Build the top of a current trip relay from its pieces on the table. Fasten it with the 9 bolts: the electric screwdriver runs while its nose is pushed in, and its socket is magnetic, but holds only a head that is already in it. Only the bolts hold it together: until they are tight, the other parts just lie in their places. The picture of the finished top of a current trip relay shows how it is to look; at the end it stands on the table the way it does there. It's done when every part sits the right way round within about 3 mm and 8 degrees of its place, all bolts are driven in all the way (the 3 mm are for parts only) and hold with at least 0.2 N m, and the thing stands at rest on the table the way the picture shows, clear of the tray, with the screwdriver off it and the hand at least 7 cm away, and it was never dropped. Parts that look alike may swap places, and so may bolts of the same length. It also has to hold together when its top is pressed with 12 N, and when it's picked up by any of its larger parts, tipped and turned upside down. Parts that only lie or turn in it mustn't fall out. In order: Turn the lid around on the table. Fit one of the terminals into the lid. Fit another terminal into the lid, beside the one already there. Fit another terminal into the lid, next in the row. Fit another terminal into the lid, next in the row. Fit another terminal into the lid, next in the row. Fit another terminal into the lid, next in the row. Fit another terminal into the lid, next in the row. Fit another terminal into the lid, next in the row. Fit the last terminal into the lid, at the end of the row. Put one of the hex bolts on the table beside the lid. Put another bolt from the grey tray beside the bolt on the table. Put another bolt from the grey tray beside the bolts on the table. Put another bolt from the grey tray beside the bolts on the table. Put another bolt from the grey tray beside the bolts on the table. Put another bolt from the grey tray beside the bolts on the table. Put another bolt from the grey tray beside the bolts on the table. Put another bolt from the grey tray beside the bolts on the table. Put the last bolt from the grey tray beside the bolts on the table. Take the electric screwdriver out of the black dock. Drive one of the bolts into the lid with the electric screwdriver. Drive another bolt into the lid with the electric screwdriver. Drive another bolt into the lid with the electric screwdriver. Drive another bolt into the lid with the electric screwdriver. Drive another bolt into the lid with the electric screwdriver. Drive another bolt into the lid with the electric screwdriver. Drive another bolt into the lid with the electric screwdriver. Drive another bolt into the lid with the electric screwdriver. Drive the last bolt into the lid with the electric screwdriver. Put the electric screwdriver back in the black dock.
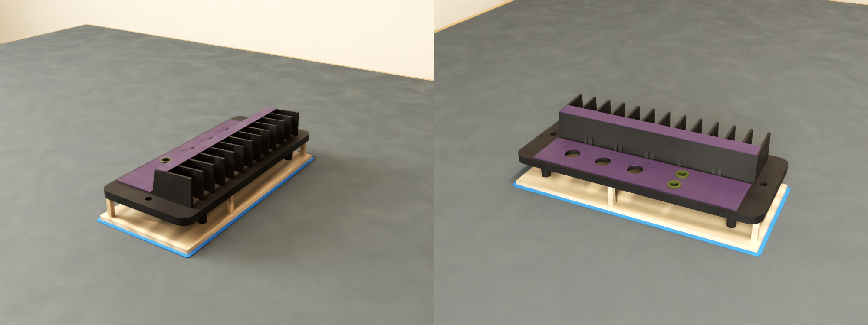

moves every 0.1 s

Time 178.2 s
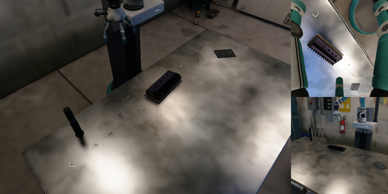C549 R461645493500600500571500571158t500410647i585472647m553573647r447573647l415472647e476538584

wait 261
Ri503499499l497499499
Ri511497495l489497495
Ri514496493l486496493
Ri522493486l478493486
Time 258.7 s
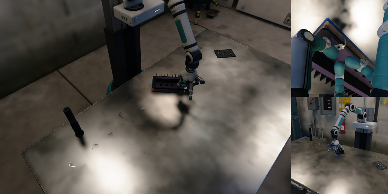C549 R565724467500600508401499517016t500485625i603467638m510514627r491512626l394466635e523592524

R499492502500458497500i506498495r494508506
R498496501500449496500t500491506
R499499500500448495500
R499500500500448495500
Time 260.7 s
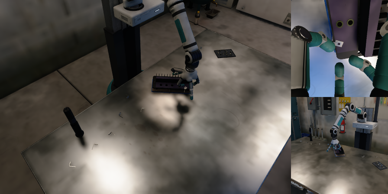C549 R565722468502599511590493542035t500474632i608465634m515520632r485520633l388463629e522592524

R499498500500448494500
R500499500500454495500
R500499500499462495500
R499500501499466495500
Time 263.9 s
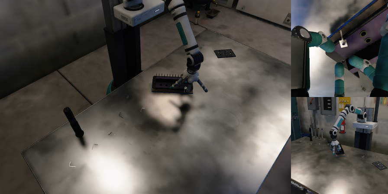C549 R567725468502599515513485598034t500475632i609465633m515520632r485520632l388463629e523596523

R487502506509497499500t500513492i499500501m493490493r508490493l506502505
R485503507510497499500t500516489i496501503m491487490r509487490l506502505
R487504506509497499500t500511493i495502504m493491493r507490493l506502505
R491505506506497499500t500492507i505499496m504505506r496505506l494498495
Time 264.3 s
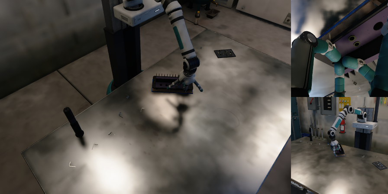C549 R562727470502596527509472596005t500491622i605466636m507509624r493509624l394465635e521600520

R495506504i508498493
R498506502499500500500
R499507501497500501500
R500505501t500499501i503498497
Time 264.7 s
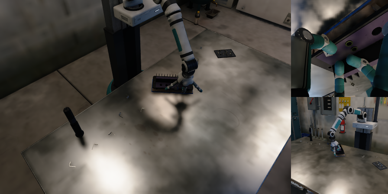C549 R561730471502596528507472596025t500479632i610465632m513516632r488516632l387463629e521601519

R502503501498500500500
R503501500498500500500i503499497
R503500501498500500500i501500499
R502499501498500500500
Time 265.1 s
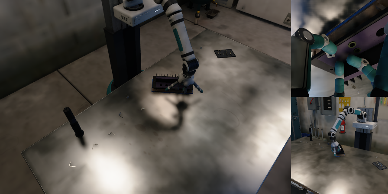C549 R562731471502597526507474596026t500479632i612463630m513517632r488517633l387463629e521601520

R502498501498500500500t500499501i501500499
R503498500498500500500
R503499500497500500500m499501500
R503499500r500501500
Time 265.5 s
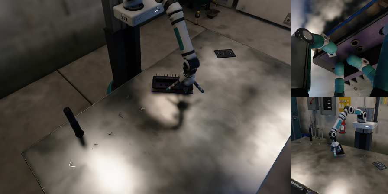C549 R563731471502597522507478597026t500478633i611464631m513517632r488517632l387463629e522600521

R503499501498500500500m499502500
R503499501498500500500m499502501
R503499501498500500500
R502499502497500500500r499501501
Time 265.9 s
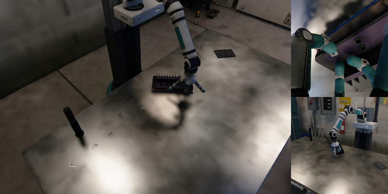C549 R565731471501598520507480598026t500478633i611464631m513517632r488517632l387463629e523599521

R500497502
R499495503498501501500
R499492502498501501500r499502501
R502490500497500500500t500497500m502505501r498505501
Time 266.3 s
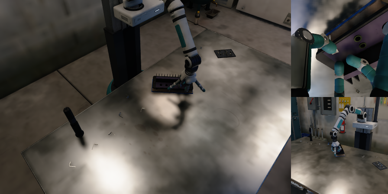C549 R565729471501599517508483598026t500478633i611464631m512517632r487517633l387463629e523597523

R505489495t500496500m503507501r497505500
R507491491498500500500m503503500r498503500
R506493491
R504496495499500500500
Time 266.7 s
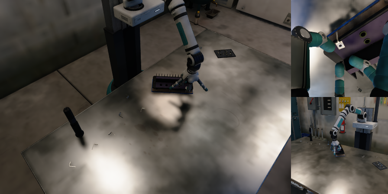C549 R568725468501599514507486599036t500475633i611464631m515522633r485521633l387463629e524596523

R501497498
Rm500499500
hold
hold
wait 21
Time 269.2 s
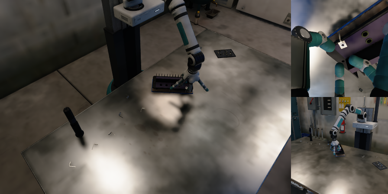C549 R568725467501599513507487599035t500474633i611464631m515521633r485521633l387463629e524596523

R499501501500502500500r500499500
R498504501500506500500t500503499i501499499m498498499r502498499l501500501
R496508502500510500500t500505497i499500501m497496497r503495497l503501503
R494512502500513500500t500508495i495501504m495493495r505494495l506502506
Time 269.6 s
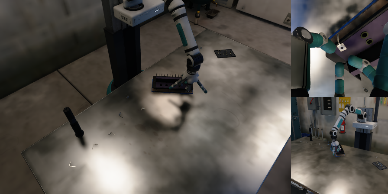C549 R567728468502599513518486597029t500478631i611464631m513518631r487518631l389464631e524597523

R494513502500513500500t500507496i493503506r504494496l507503506
R496511501500509500500i493502506m497496498r503496498l507503506
R499508501t500495504i506498495m503504504r498503504l495498495
R500505501i504499496
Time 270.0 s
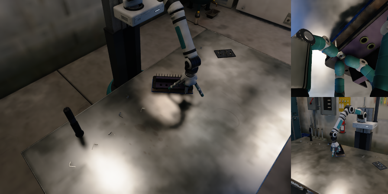C549 R566732468503599513528487595019t500482629i607464634m510514629r490514629l394466636e523599522

R499504502i505500496
Ri504500497
Ri505500495r498502501l499500499
Rt500502500m500500501r500500501
Rt500505500i502500498m498497501r502497501
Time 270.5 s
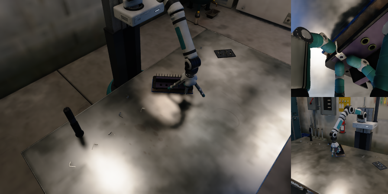C549 R566732468503599513528486595028t500477632i611464631m512517632r488517632l388463629e524600521

Rt500505500
Rt500505500m498497501r502497501
Rt500504500m498497501r502497501
Rt500502499i502500498m499499500r501499500l501500501
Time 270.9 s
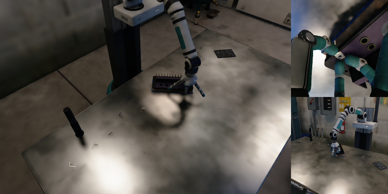C549 R566732468503599513528486595019t500482633i610463631m510514632r489514632l388463629e524600522

Rt500504496i500501501m497497497r502497497l504501503
Rt500507494i497502503m496495495r504495495l506502505
Ri494503505l506502505
Rm496494496l506502505
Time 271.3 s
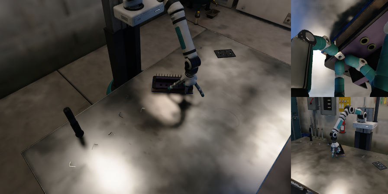C549 R566732468503599513528486595019t500482632i610463632m510514632r489514631l392465633e524600522

Rl506502505
Ri494503505l506502504
R499501501500501499500i494504505l506502504
R499501501502501499500l506502504
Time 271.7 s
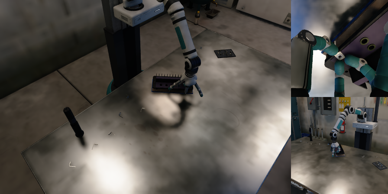C549 R566732468503599513528487595019t500482632i607463634m510514632r489514631l399467638e524600522

R499501501504501498500l506502504
R499501501505501497500i494504505l507502504
R499501501506501497500r504494496l507502504
Ri494504504l506502503
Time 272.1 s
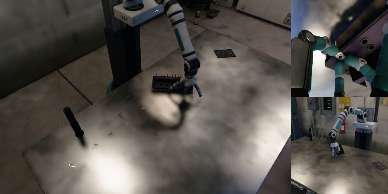C549 R566732468505598520527480594017t500484631i603464636m510514631r490513631l407469643e522603520

Ri494504504
Ri494504504
R500499502i494505504
R500499503m496494496
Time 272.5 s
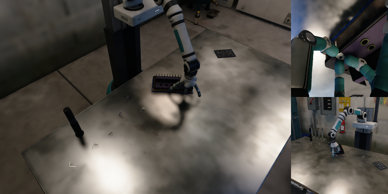C549 R566732468506598521527478594017t500484631i600464638m510514632r490513631l410470645e522603520

R500498503t500506497i494505504r504495497
hold
Ri494505504
Rt500507496m496493495r504495496
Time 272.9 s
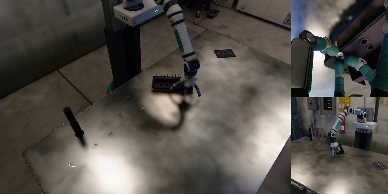C549 R566732468506598521527478594016t500484632i598464639m510513632r491513632l410470645e522603520

R500499502
hold
R500499502498501501500t500506496m496494496
R500499501493501502500t500505497m497495497r503496497
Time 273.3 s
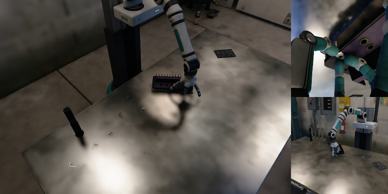C549 R566732468505598520527479594016t500484632i597464640m510513632r491513632l410470645e522602520

R500499501492501502500t500504497
R500500501t500504498r503497497
R500501501t500502499i499502501m499498499r501499499
Rt500500499i501500500m500501500r500501500
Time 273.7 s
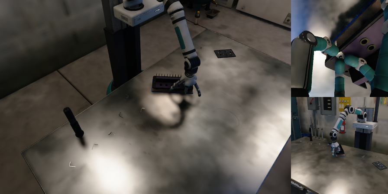C549 R566732468504599513528487595016t500484632i595465641m510513632r491513632l410470645e523599521

Rt500499500
Rm501501500r499501500
R499500501t500498500r499502500
Rt500498500i501501499m501503501r498502500
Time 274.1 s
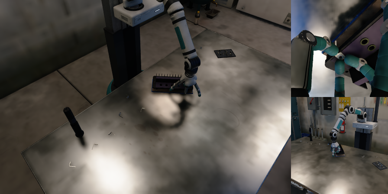C549 R566732468504599513528487595017t500483632i596464640m510513631r491514632l410470645e523600521

Rt500497500m502504501r497503500
Rt500499500m502503502r498502501
Rt500497500i500501500m504506502r497504501
R498499500t500495500i508500495m505508502r495506501l489497494
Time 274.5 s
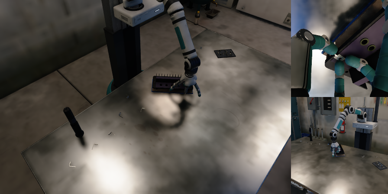C549 R566732468504599513528487595022t500481632i596464640m511515631r489516632l410470645e523600521

Ri510501495m506508502r495507501l484495491
R499499500i515500490m505507502l484495490
R499499501i512499492r498504501l488496491
R499498501m503505501
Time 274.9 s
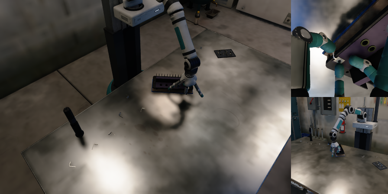C549 R566732467504599513528486595035t500476632i609465632m515521632r484522632l394466636e523600521

R499496502i503499497r500501500l492498493
R500494502m502503501r500500501
R501492501m501502501l493498494
R501491500m500501501r501499500l497499497
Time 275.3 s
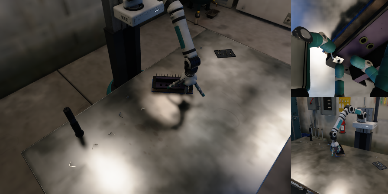C549 R566731467504599513528486595038t500476632i612464629m517523633r483522633l389464631e523598522

R502490499m499499500
R504490499m498497500r502498500
R503492499m498496499
R501496499r502498500
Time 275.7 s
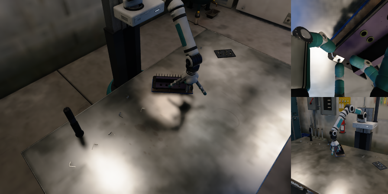C549 R567727467504599513528487595035t500476632i612464629m516521633r485521633l387464629e523597522

hold
Rm499499500
Rm499500500
Rr500499499
hold
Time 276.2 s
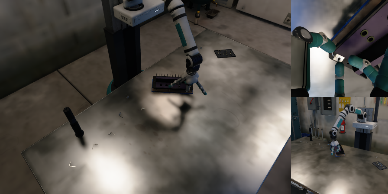C549 R567727467504599513528487595033t500476632i612464629m515520633r486520633l387464629e523597522

hold
hold
Rr500501500
hold
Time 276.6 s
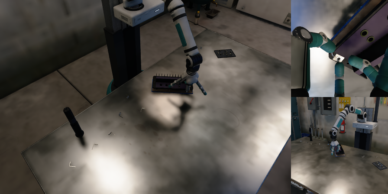C549 R567727467504599513528487595032t500476632i612464629m514520633r486519632l387464629e523597522

hold
hold
Rr499500500
hold
hold
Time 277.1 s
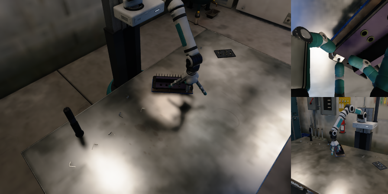C549 R567727467504599513528487595033t500476632i612464629m514520633r485520632l387464629e523597522

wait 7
Rr501500500
hold
hold
hold
hold
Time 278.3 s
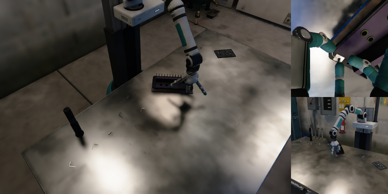C549 R567727467504599513528487595033t500476632i612464629m514520633r486520632l387464629e523597522

Rr500500501
hold
hold
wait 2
Rr500500499
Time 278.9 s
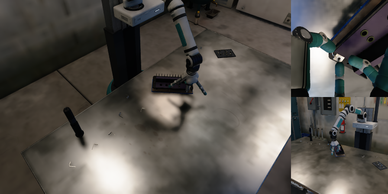C549 R567727467504599513528487595033t500476632i612464629m514520633r486520633l387464629e523597522

hold
hold
hold
Rr499500500
hold
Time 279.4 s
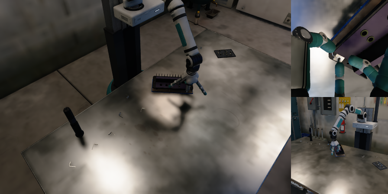C549 R567727467504599513528487595033t500476632i612464629m514520633r486520633l387464629e523597522

hold
hold
hold
hold
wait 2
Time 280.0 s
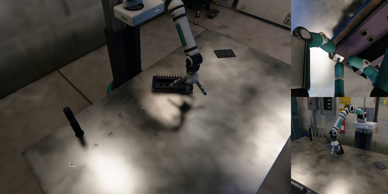C549 R567727467504599513528487595033t500476632i612464629m514520633r485520633l387464629e523597522

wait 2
Rr501500499
hold
Rr501500500
hold
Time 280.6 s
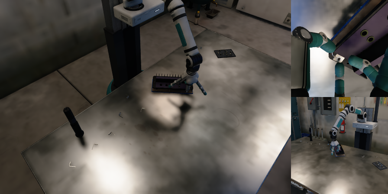C549 R567727467504599513528487595033t500476632i612464629m514520633r486520632l387464629e523597522

hold
hold
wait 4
Rr499500500
hold
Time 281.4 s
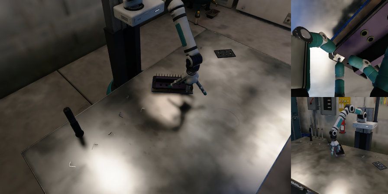C549 R567727467504599513528487595033t500476632i612464629m514520633r486520633l387464629e523597522

hold
hold
hold
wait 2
Rr501500500
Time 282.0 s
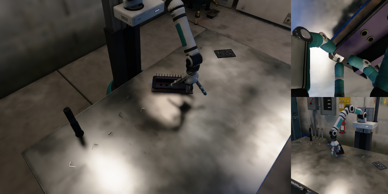C549 R567727467504599513528487595033t500476632i612464629m514520633r485520633l387464629e523597522

hold
hold
hold
hold
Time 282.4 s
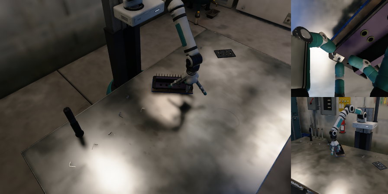C549 R567727467504599513528487595033t500476632i612464629m514520633r486520633l387464629e523597522

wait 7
Rr499500500
hold
hold
hold
hold
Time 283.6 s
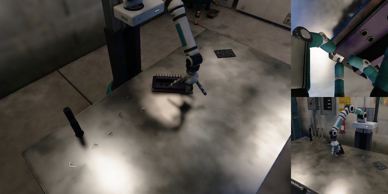C549 R567727467504599513528487595033t500476632i612464629m514520633r485520633l387464629e523597522

hold
hold
Rr501500500
hold
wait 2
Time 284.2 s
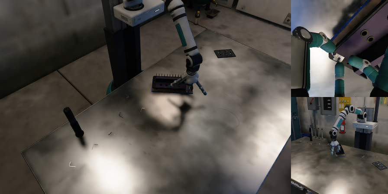C549 R567727467504599513528487595033t500476632i612464629m514520633r486520633l387464629e523597522

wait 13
Rr500500499
hold
hold
Rr499500500
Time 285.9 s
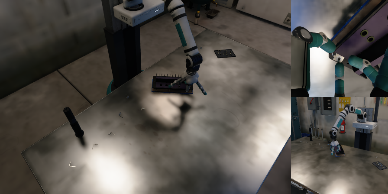C549 R567727467504599513528487595033t500476632i612464629m514520633r486520632l387464629e523597522

hold
hold
Rr500500501
hold
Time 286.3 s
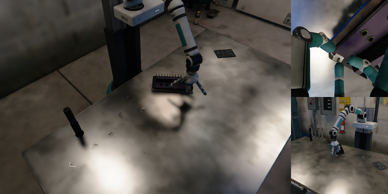C549 R567727467504599513528487595033t500476632i612464629m514520633r485520632l387464629e523597522

hold
hold
hold
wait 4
Rr501500500
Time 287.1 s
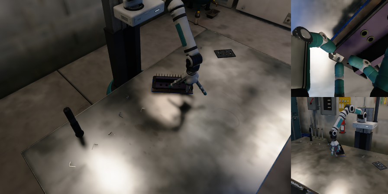C549 R567727467504599513528487595033t500476632i612464629m514520633r485520633l387464629e523597522

hold
hold
hold
hold
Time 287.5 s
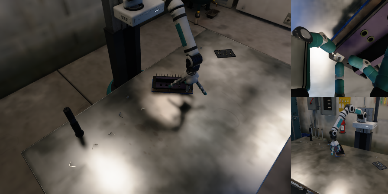C549 R567727467504599513528487595033t500476632i612464629m514520633r486520633l387464629e523597522

hold
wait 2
Rr500500499
hold
hold
